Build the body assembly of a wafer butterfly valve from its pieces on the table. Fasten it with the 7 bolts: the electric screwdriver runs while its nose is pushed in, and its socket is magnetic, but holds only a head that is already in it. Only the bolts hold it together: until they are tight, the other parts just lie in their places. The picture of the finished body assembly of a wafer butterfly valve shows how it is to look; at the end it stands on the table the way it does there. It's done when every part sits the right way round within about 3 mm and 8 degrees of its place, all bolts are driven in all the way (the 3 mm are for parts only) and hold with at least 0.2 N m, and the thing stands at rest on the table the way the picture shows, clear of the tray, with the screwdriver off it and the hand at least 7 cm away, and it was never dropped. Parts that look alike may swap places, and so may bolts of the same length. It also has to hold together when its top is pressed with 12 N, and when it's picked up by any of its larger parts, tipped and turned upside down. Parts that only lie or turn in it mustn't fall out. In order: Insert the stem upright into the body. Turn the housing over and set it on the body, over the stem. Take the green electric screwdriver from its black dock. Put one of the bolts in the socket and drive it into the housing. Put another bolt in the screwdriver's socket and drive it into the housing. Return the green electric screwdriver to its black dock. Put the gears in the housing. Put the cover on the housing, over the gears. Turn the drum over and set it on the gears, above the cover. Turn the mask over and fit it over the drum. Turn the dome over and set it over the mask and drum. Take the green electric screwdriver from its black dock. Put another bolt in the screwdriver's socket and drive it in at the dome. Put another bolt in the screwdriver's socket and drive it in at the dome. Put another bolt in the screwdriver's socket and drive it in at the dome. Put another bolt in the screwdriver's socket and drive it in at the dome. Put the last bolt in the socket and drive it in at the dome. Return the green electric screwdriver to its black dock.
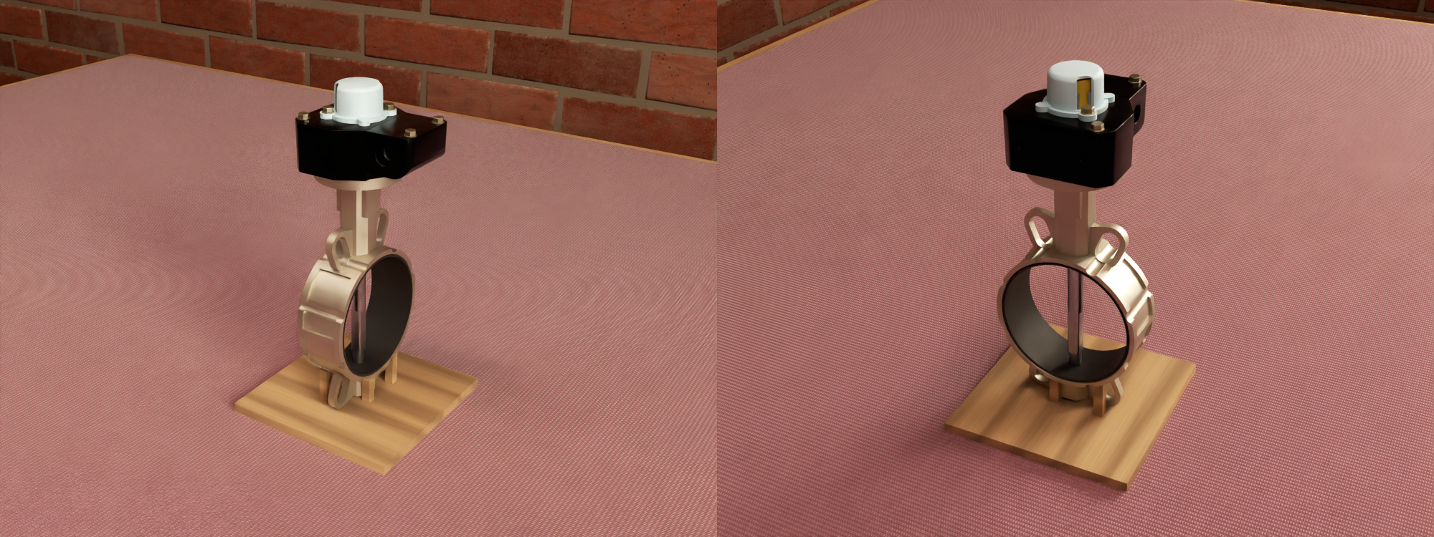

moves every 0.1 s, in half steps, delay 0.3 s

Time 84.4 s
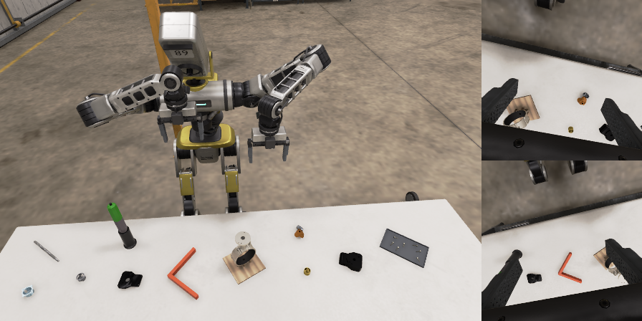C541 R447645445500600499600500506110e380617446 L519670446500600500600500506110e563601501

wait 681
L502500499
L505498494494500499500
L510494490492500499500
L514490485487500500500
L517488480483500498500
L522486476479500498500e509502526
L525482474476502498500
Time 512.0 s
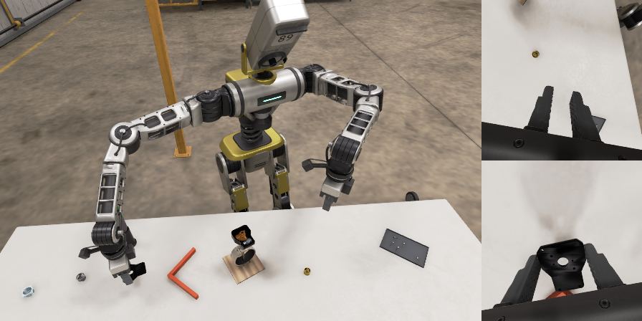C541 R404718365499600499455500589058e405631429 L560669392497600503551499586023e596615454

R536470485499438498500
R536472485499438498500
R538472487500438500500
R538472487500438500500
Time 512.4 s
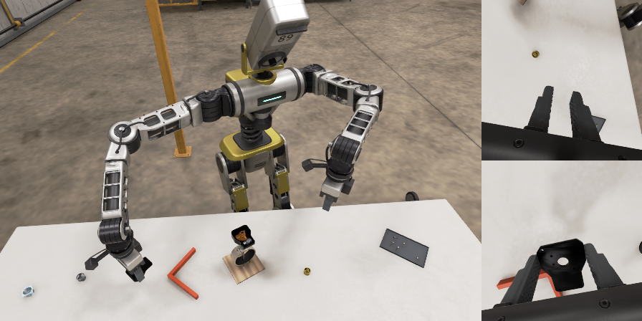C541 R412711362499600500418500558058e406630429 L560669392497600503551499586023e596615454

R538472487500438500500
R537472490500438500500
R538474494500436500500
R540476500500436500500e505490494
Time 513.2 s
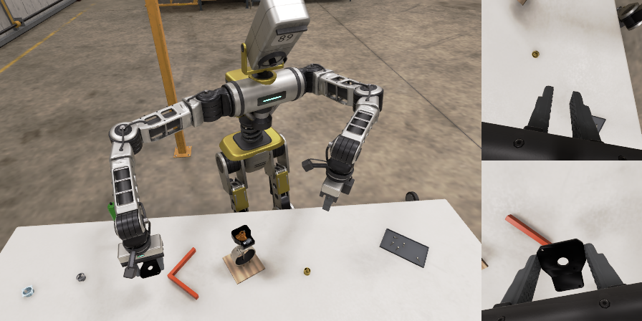C541 R428699358500600499406499466058e408628425 L560669392497600503551499586023e596615454

R544488519502436499500
R544488519502436499500
R543490518500438500500
R543490518500438500500
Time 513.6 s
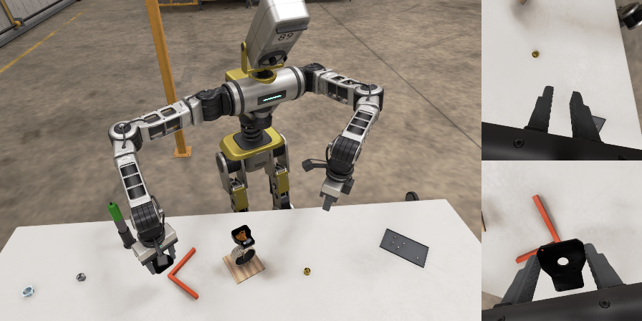C541 R439696361500600499437499423058e408627425 L560669392497600503551499586023e596615454

R543488518500438500500
R543488518500438500500
R544488519500438500500
R544488519500436500500e508490491
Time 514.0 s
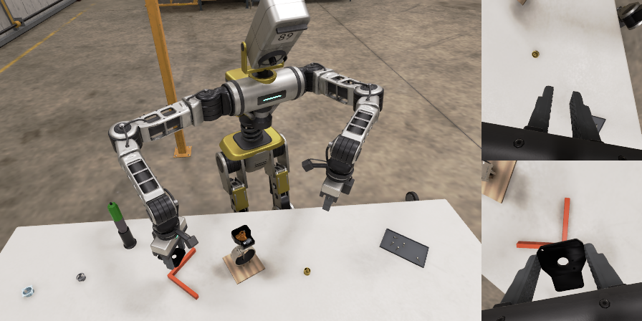C541 R449693365500600499480499402058e409627424 L560669392497600503551499586023e596615454

R543488518500436500500
R543490518502438499500
R544490519502438499500
R544488519500438500500
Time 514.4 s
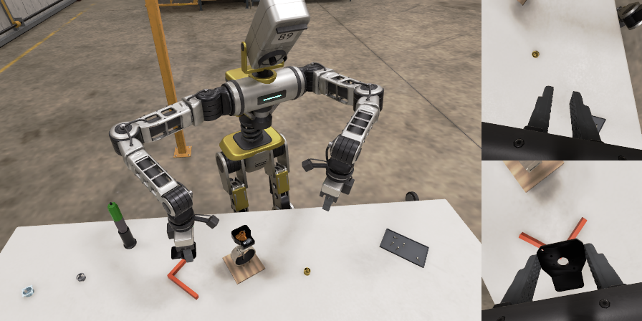C541 R457691369500600499522499403058e410626423 L560669392497600503551499586023e596614454

R543486518500438500500
R543488518500436500500e515490484
R544488519500436500500 Le498506501
R546488518499438498500e518490484
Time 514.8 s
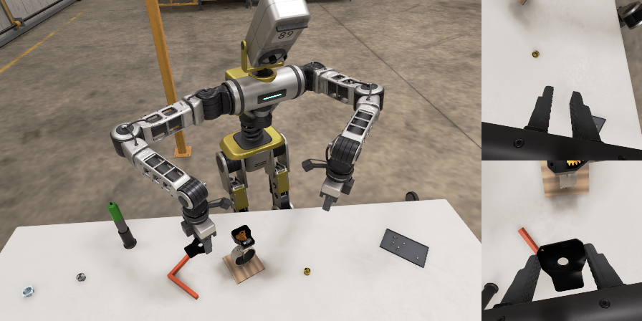C541 R467688373500600499565499424058e413626420 L560670392497600503551499586023e597614454

R543488518500438500500 Le498506501
R545486517500438500500e523484481
R544490519500438500500
R545484517499438498500
